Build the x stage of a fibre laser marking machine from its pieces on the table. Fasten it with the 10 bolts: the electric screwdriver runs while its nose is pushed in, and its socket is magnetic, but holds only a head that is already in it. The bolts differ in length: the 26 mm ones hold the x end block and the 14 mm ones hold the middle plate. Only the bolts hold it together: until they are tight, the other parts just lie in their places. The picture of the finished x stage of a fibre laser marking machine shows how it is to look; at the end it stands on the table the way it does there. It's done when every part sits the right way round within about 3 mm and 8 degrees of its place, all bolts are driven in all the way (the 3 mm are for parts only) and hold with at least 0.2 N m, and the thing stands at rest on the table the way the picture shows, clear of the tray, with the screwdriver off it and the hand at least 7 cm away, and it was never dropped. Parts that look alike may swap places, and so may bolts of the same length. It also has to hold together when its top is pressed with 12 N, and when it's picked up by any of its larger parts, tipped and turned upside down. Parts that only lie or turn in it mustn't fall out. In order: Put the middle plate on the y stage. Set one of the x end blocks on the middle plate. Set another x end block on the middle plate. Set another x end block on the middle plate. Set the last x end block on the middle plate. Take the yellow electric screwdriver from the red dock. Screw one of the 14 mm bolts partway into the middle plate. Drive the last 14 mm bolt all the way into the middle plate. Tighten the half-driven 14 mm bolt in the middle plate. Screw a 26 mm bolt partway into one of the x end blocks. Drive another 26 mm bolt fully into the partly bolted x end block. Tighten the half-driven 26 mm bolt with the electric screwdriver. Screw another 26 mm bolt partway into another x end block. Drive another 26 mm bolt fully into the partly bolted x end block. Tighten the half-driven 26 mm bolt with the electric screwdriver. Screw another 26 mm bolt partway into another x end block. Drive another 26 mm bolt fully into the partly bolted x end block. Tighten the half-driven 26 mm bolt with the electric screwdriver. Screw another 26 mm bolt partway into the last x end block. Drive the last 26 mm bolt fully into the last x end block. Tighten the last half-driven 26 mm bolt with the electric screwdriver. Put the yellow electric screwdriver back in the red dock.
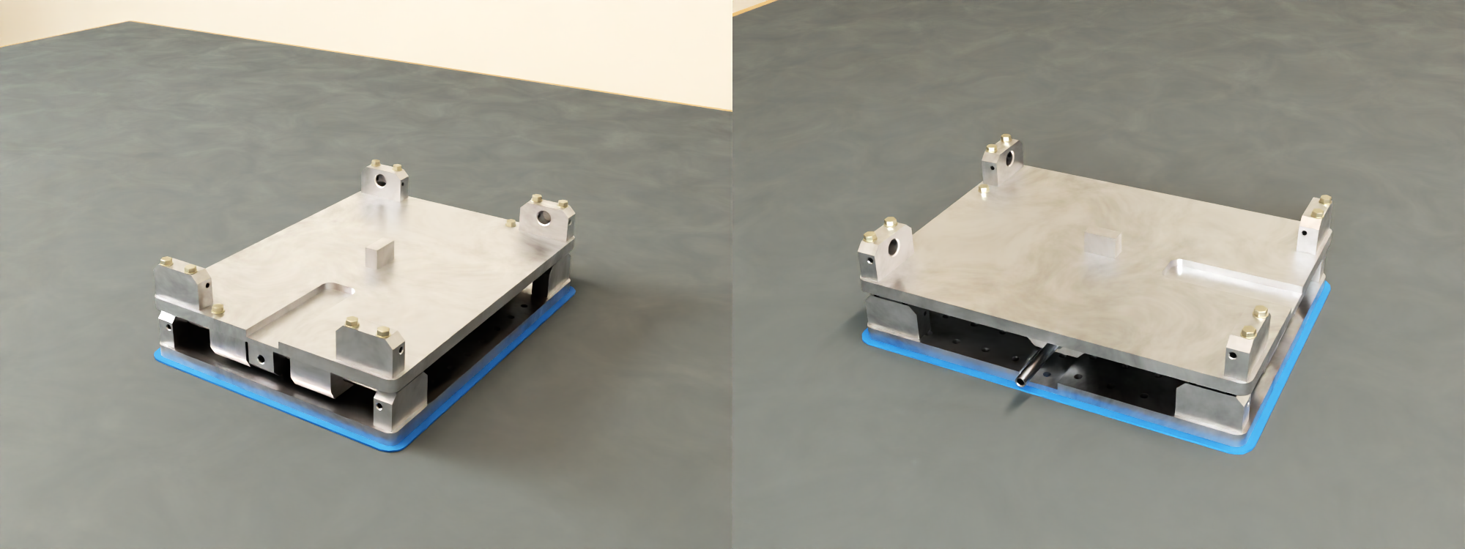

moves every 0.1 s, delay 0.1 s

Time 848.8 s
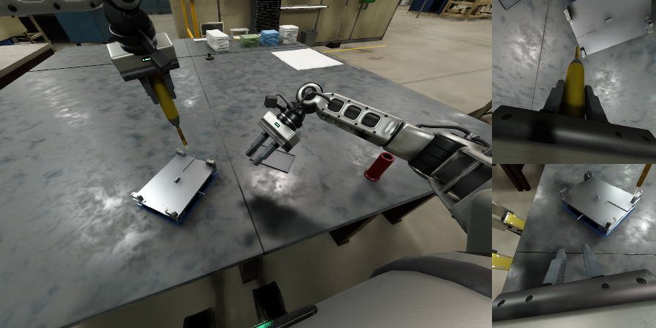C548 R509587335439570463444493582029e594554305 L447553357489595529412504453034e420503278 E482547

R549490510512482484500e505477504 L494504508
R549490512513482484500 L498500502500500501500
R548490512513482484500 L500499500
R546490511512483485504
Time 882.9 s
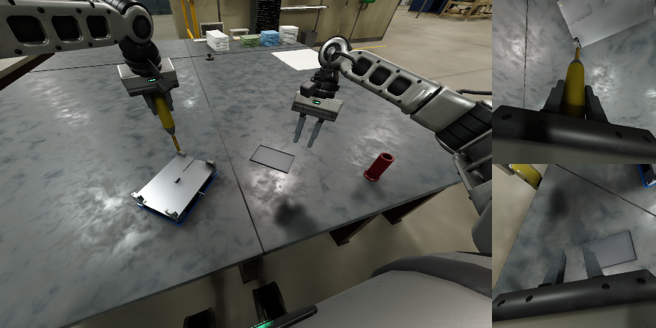C548 R540581343481594470415500553030e597544306 L441565361485595528412500453034e419508280 E482547

hold
hold
hold
hold
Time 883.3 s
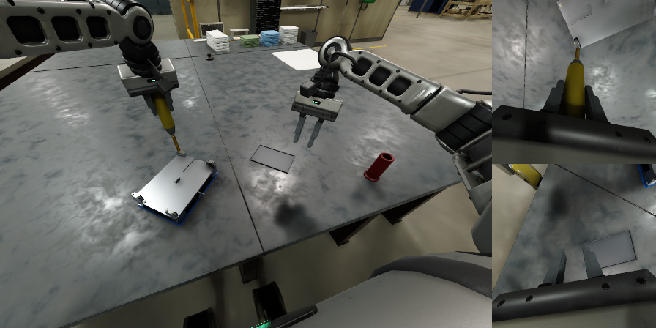C548 R540581343481594470415500553030e597544306 L441565361485595528412500453034e419508280 E482547

hold
hold
L500504500
hold
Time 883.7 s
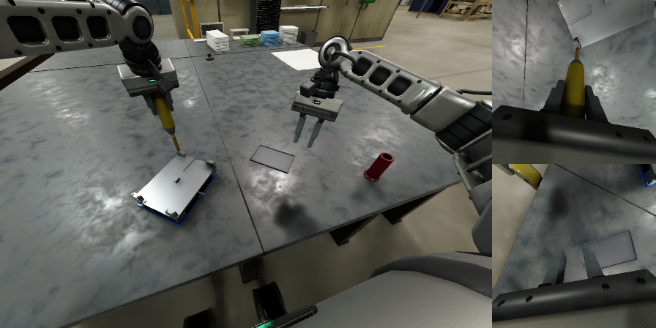C548 R540581343481594470415500553030e597544306 L441565361485595528412500453034e419508280 E482547

hold
hold
hold
hold
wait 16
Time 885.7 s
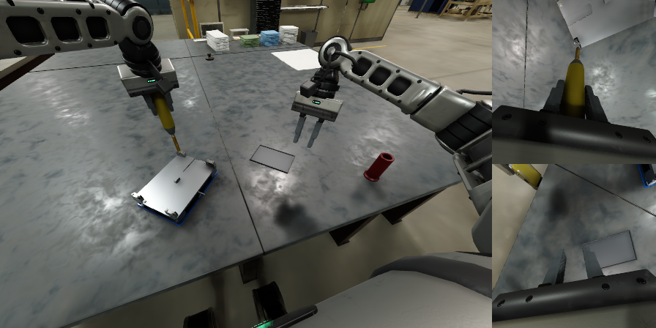C548 R540581343481594470415500553030e597544306 L441565361485595528412501453034e419508280 E482547

hold
hold
hold
hold
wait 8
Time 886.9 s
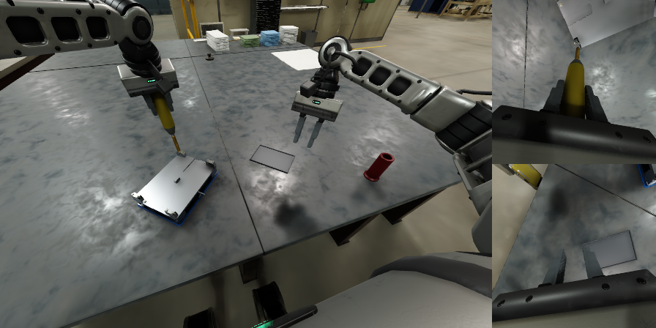C548 R540581343481594470415500553030e597544306 L441565361485595528412501453034e419508280 E482547

hold
hold
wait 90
L499501501
L499498501
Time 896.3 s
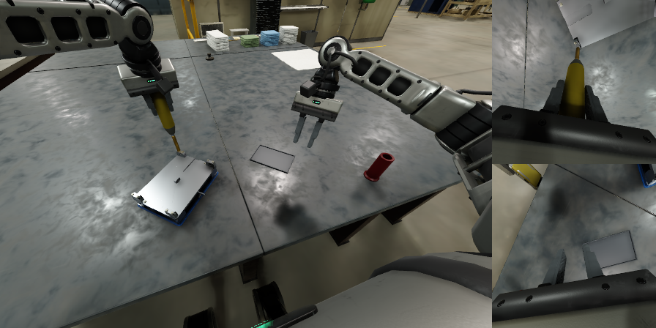C548 R540581343481594470415500553030e597544306 L441564361486595528412501453034e419508280 E482547

L500495500
L501491500
L504485498
L510481495
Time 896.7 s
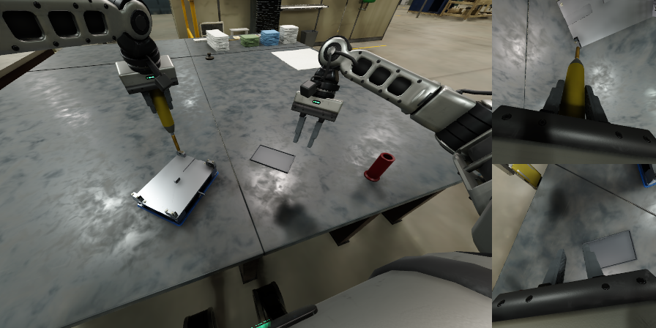C548 R541581343482594470415500553030e598544306 L442561360486595528412500453034e420507279 E482547

L520488491
L529494487e509489498
L533498485
L532500485
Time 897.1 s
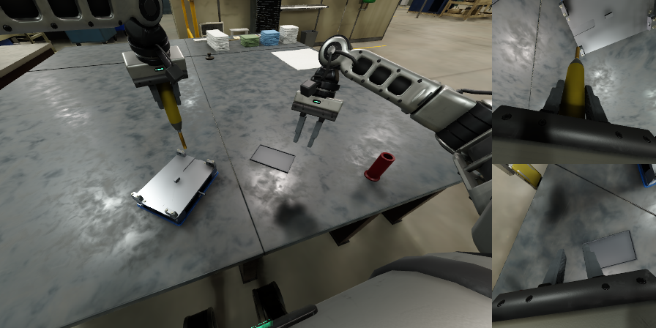C548 R541580343482594470415500553030e597544306 L453557355485595528412500453034e423502279 E482547

L528503487499500500500
L523506490
L518509493
L512511495
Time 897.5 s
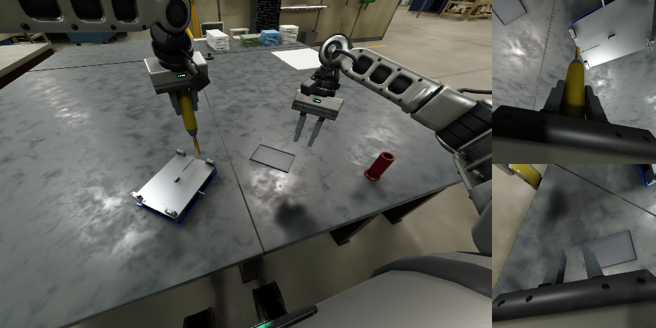C548 R540580343481594470415500553030e597543306 L463560351485595527412500453034e427501280 E482547

L506512497
L502512498e501501502
L500507499
hold
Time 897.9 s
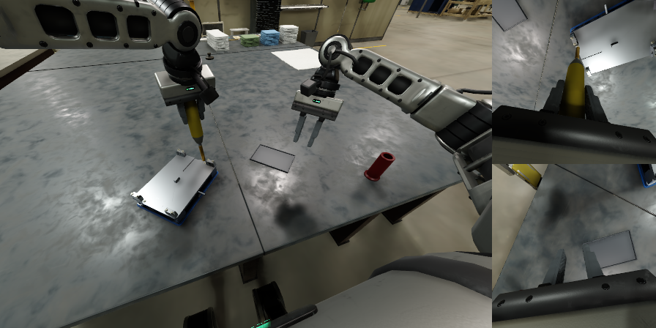C548 R540581343481594470415500553030e597544306 L465566350485595527412500453034e427503281 E482547

hold
L500499500
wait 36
L500500500
L501502500
L501503500
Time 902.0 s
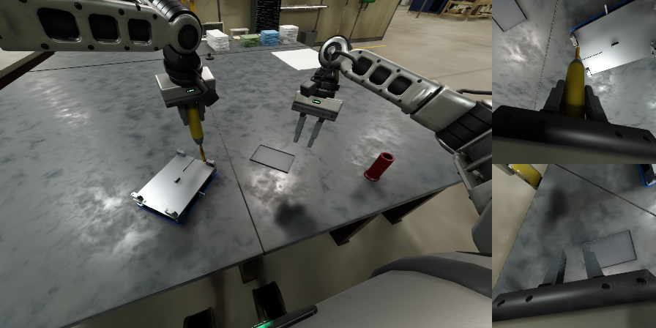C548 R541581343481594470415500553030e597544306 L465566350485595527412500453034e427503281 E482547

L500502500
L500502500
L500502500
hold
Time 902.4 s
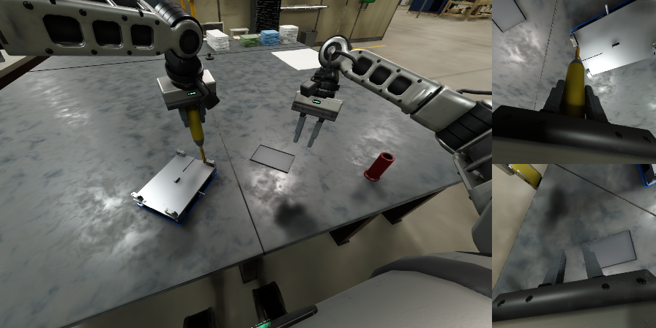C548 R541581343481594470415500553030e597544306 L465568350485595527412500453033e427504281 E482547

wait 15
L500500500
hold
L500501500
hold
hold
hold
hold
hold
L500501500
hold
hold
hold
hold
hold
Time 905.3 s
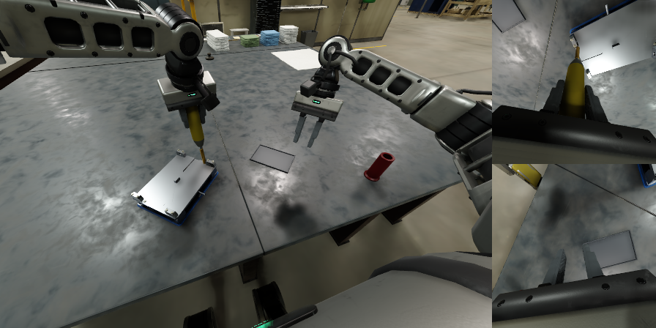C548 R540581343481594470415500553030e597544306 L465568350485595527412500453034e427504281 E482547

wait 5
L500502500
L500503500
L500503500
L500504500
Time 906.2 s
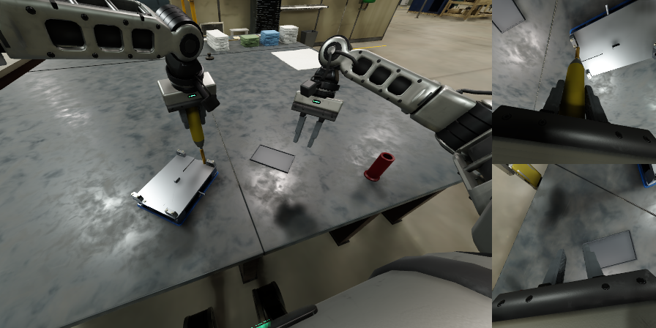C548 R540581343481594470415500553030e597544306 L465569350485595527412500453034e427504281 E482547

hold
hold
L500502500500500500500
hold
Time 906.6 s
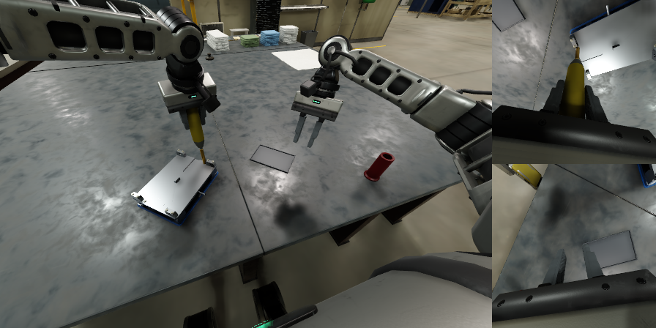C548 R540581343481594470415500553030e597544306 L465569350485595527412500452034e427504281 E482547

L500501500
L500500500
hold
hold
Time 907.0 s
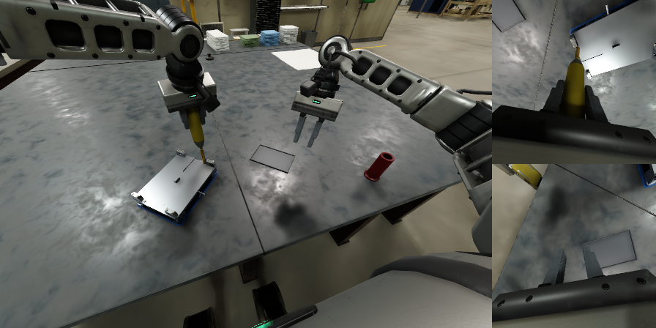C548 R540581343481594470415500553030e597544306 L465569350485595527412500452034e427504281 E482547

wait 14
L500502500
L500503500
L500504500
hold
hold
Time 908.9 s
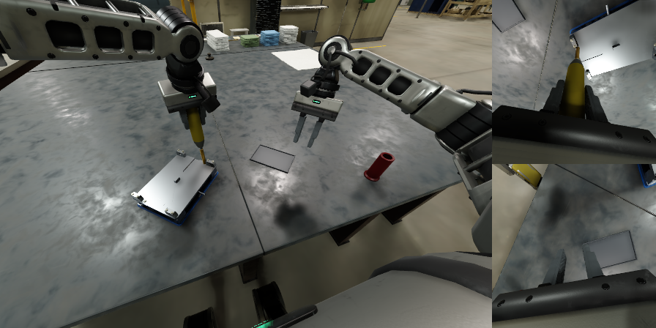C548 R540581343481594470415500553030e597544306 L465569350485595527412500452034e427504281 E482547

L500504501
hold
hold
L500503500
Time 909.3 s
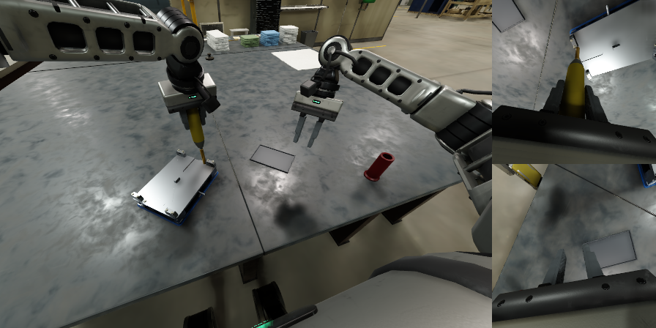C548 R540581343481594470415500553030e597544306 L465569350485595527412500452034e427505281 E482547

hold
hold
hold
L500504500
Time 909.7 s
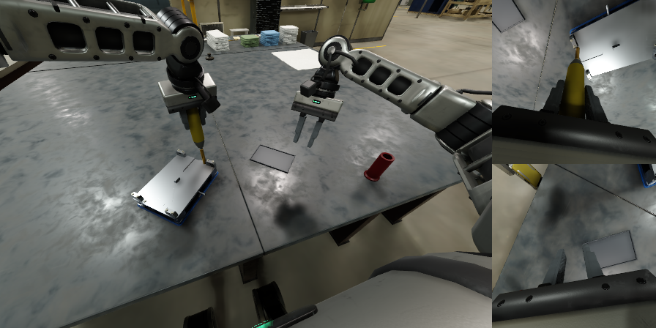C548 R540581343481594470415500553030e597544306 L465569350485595527412500452034e427504281 E482547

hold
hold
hold
hold
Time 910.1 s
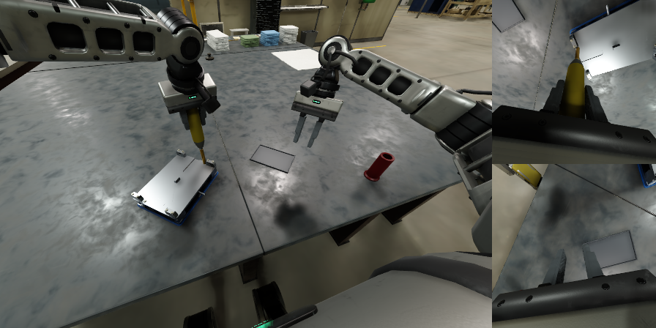C548 R540581343481594470415500553030e597544306 L465569350485595528412500452034e427504281 E482547

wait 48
L500503500
L500500500
L500497500
L500494500
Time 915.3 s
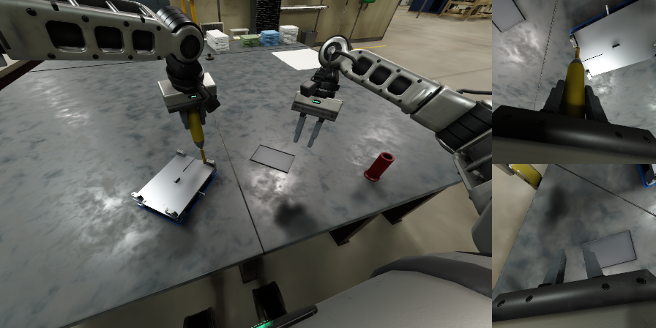C548 R540581343481594470415500553030e597544306 L465568350485595528412500452034e427504281 E482547

L500489500
L500481500
L500476500
L500472500e504487495
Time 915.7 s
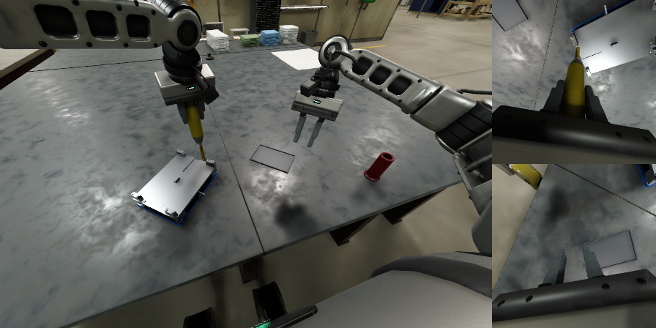C548 R541581343481594470415500553030e597544306 L465562350485595527412500453034e427502280 E482547

L500468500
L501463500
L501464500
L500478501
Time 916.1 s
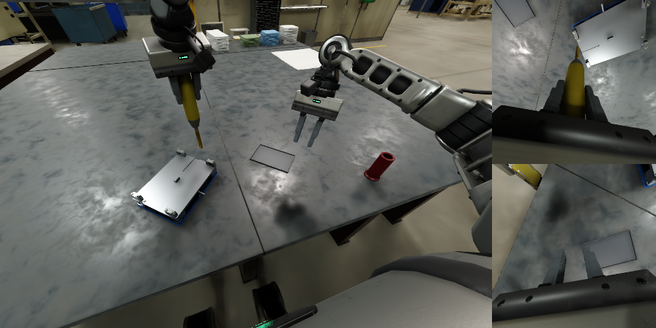C548 R541580343481594470415500553030e597544306 L465547350485595527412500452034e429496278 E482547

hold
L500500500
hold
hold
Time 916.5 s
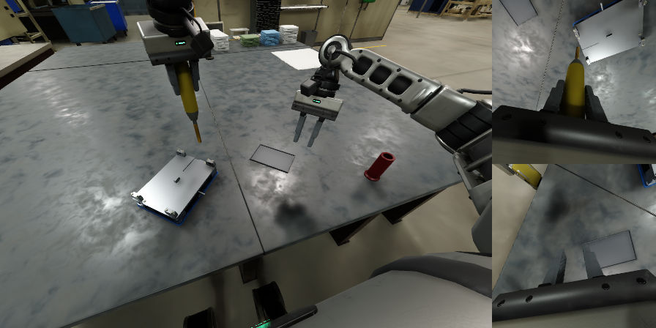C548 R540580343481594470415500553030e597544306 L465546350485595527412500453034e430496278 E482547

hold
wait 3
R502500499 L501499500 B500500496
R505500499 L504499501500501500500 B500500490
R509500498501502500500 L510499502500502500500 B500500483
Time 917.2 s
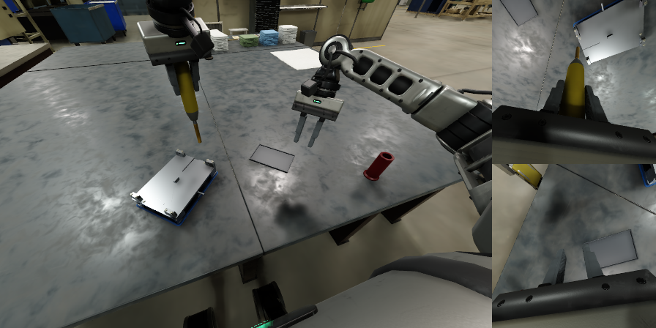C548 R542580343482594470415500553030e598543306 L466546350486595527412500453034e430496278 E482547

R511500496501503500500 L513499503500503500500 B500500476
R513500495500503500500 L514498503500503500500 B500500469
R513500495499503500500 L514498503501503500500e512499502 B500500463
R512500495500503500500 L514499503501503500500 B500500457
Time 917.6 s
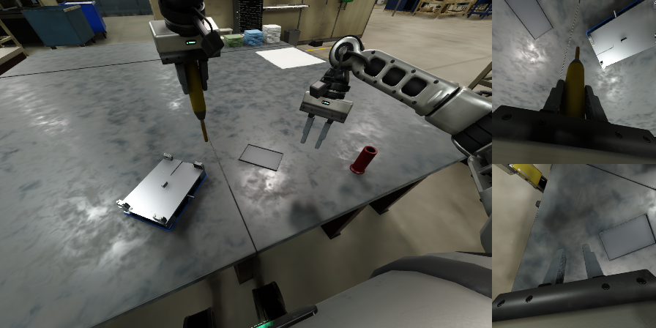C548 R547580341480594471417500557030e603543302 L472546352487595528410500457034e435497279 E482547

R512500496500503500500 L513499502500503501500 B500500451
R512500496500502500500 L513499502500503500500 B500500445
R511500496500502500500 L513499502500503500500 B500500440
R510500495500502500500 L511498502 B500500436
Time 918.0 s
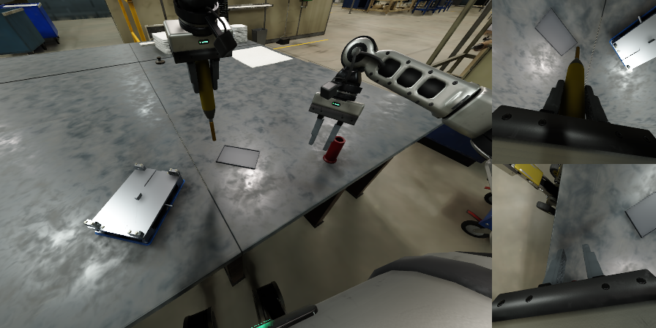C548 R552580339479594472420500560030e607541298 L477546353488595528408500461034e440498281 E482547

R509500496500502500500 L510498502501502500500 B500500432
R508499496500502500500 L509499501501502500500 B500500428
R507499496500502500500 L509499501500502500500 B500500425
R507500497500502500500 L508499501500502500500 B500500422
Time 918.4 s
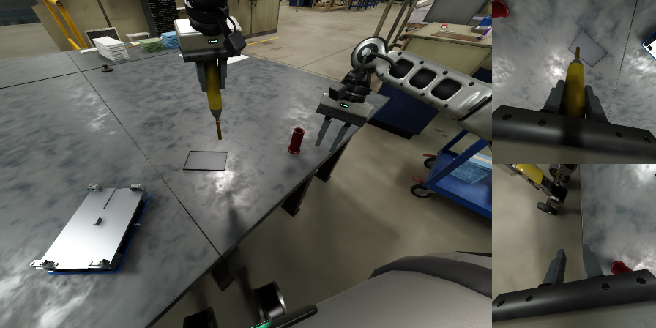C548 R555580337478594473422500562030e610540295 L482545354489595529407500464034e443499281 E482547

R506500498 L507499500 B500500420
R505500497500501500500 L506499500500501500500 B500500418
R504500497 L505498500500501500500 B500500417
R503500498500501500500 L503498500 B500500417
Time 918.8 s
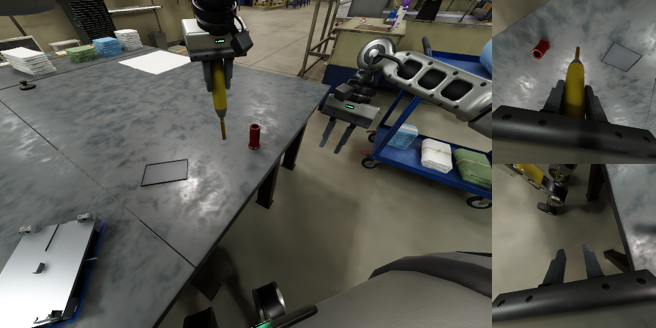C548 R558580336478594474423500564030e611539293 L484546354489595529406500465034e445499282 E482547

Re501496499 L502499500 B500500417
B500500417
L500499500 B500500418
R499500500 L498499499 B500500420
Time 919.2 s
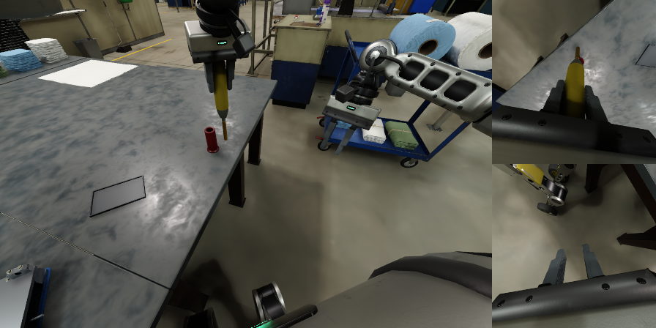C548 R558581336478594474423500564030e612539292 L485546354489595529406500465034e446500282 E482547

R498500501500499500500 L497498499 B500500423
R496499502 L495498499 B500500426
R495499502500499500500 L494498499500499500500 B500500429
R495500502500499500500 L494499499500498500500 B500500432
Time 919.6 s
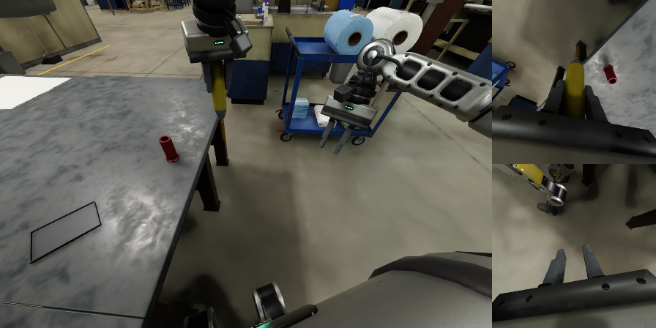C548 R556581337478594473422500563030e611540294 L483546354489595529406500465034e444499282 E482547

R494500503500498500500 L493499498 B500500437
R492500503500498500500 L492499498501498500500 B500500442
R491500503500498500500 L490498498 B500500447
R491500504500498500500 L489499498500498500500 B500500452
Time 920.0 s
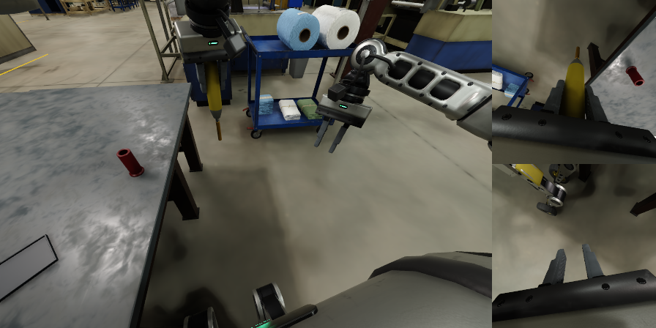C548 R553581338478594473421499561030e608541296 L479546353488595529407500462034e441499281 E482547

R490500504500498500500 L489499497499497500500e493496497 B500500458
R490500504500497500500 L488499497500497500500 B500500464
R489500504500497500500 L487498497500497500500 B500500471
R488500504500497499500 L486498497500497500500 B500500478
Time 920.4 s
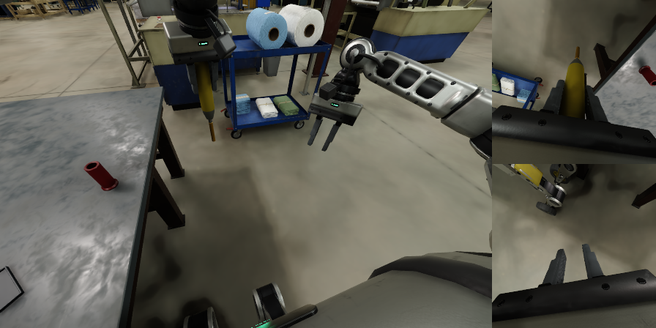C548 R549581340479594472418499558030e604542300 L474546352487595528409500458034e437497280 E482547

R487500504500497499500 L486499497500497500500 B500500484
R487499504500497500500 L486499496500497500500 B500500491
R487500504500497500500 L487499496500497500500
R488500504500497500500 L487499496 B501500500
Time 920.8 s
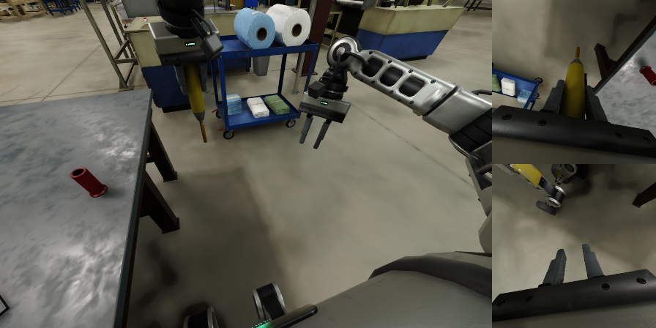C548 R543581342481594471416500554030e600543304 L468546351486595527411500454034e432497279 E482547

R491500503 L491499497500498500500 B503500500
R496500501 L495498499 B504500500
R498500500 B506500500
L499499499 B507500500
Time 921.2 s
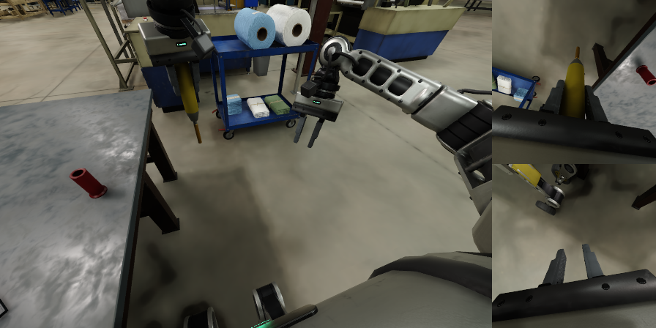C548 R541581343482594470415500553030e598544306 L465546350485595527412500452034e429496278 E482547

B508500500
B509500500
R501500500 B510500500
B510500500
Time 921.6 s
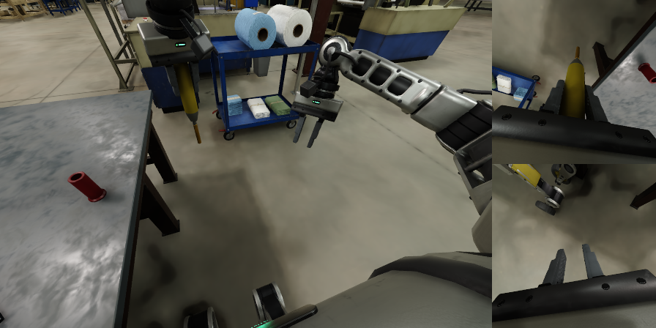C548 R540581343482594471415500552030e598544306 L465546350485595527412500453034e429496278 E482547

B510500500
B510500500
B510500500
B509500500
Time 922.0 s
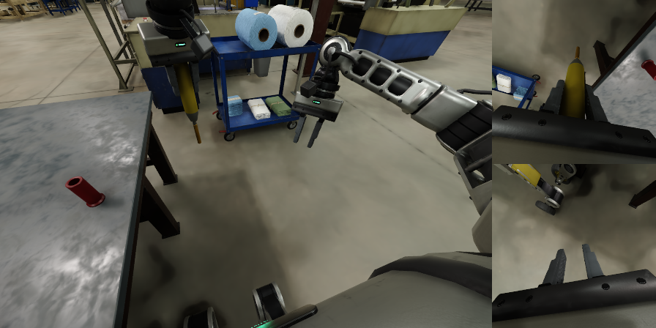C548 R541581343482594470415500553030e598544306 L465546350485595527412500453034e429496278 E482547

B508500500
B507500500
B506500500
B505500500
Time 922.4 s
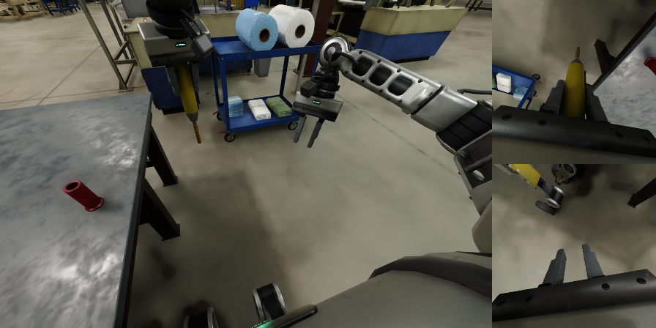C548 R541581343482594470415500553030e598544306 L465546350485595527412500453034e429496278 E482547

B504500500
hold
hold
hold
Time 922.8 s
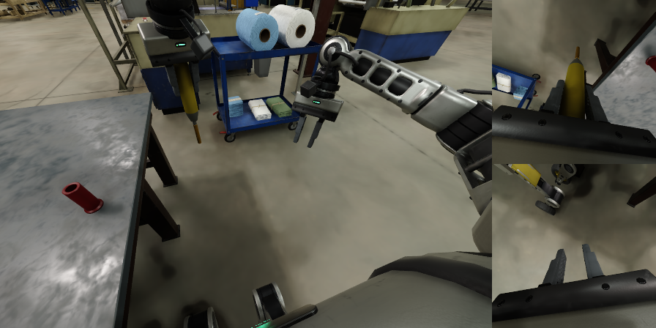C548 R541581343482594470415500553030e598544306 L465546350485595527412500453034e429496278 E482547

hold
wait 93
B500500497
R505500498500501500500 L505499501500501500500 B500500486
R514500495500503500500 L515499504500503500500 B500500470
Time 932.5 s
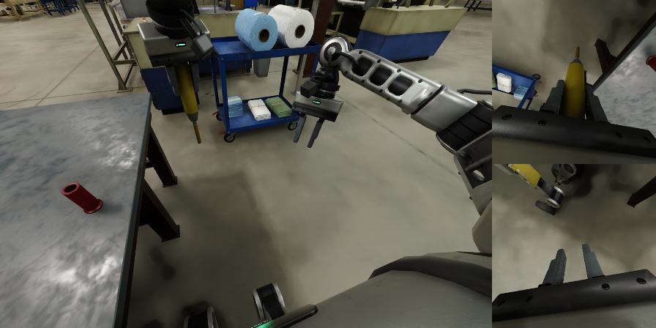C548 R542581342482594471415500553030e599543305 L466546350486595527412500453034e430496278 E482547

R522500493500505500500 L525499505500505500500 B500500459
R521500493500505500500 L524498505500505500500 B500500461
R507500497 L508498502501502500500 B500500475
R489499504500497500500 L487499497501498500500 B503500492
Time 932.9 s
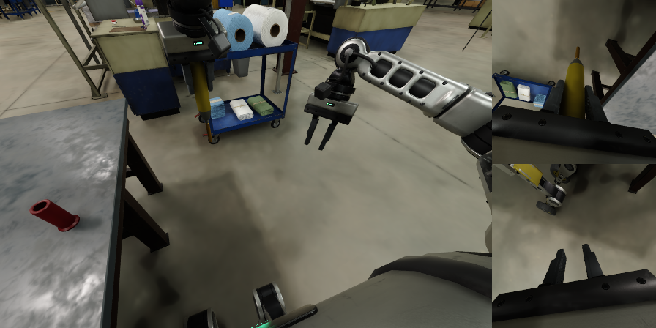C548 R548581340480594472419500558030e604542301 L473546352487595528409500458034e435498280 E482547

R478499507500495500500 L475499494500495500500 B510500501
R479500507500495500500 L477500495500495500500 B521500502
R489501504 L488500498 B533500500
R497501502 L497499500499499500500 B544500500
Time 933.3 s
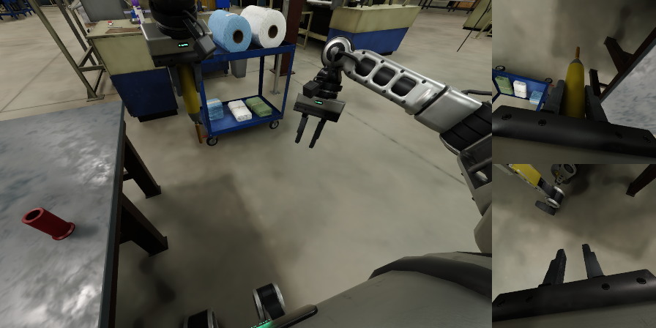C548 R541581343481594471415500553030e598544306 L466546350485595528412500453034e429497279 E482547

R499501501 L499499500 B552500500
B558500500
B562500500
B564500500
